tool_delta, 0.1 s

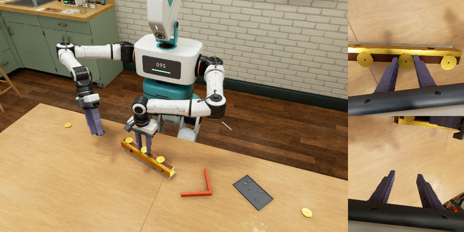R -328 711 739, 22 86 -46, 70 -46 -54, 54. L -126 826 748, 0 100 -1, -90 0 44, 38. Base. Camera 895, 1 64 77, 100 -2 0

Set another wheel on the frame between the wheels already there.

R500500500 L500500501500500500515 B500500500
